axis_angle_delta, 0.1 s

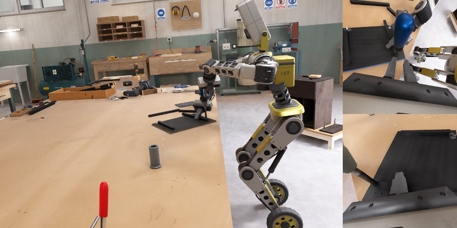R 437 130 23, 36 71 -60, 89 -45 0, 0. L 364 216 181, 11 -61 -79, -97 -25 5, 20. Base. Camera 317 1847 521, 15 -95 -26, -99 -13 -8

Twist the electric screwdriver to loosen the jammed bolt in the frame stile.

right position: -0.2 -0.3 -1.0; rotation: -0.79 0.60 -0.07 1.4
left position: 1.4 0.6 -1.9; rotation: -0.67 -0.11 -0.74 10.1
base: 0.0 0.0 0.0
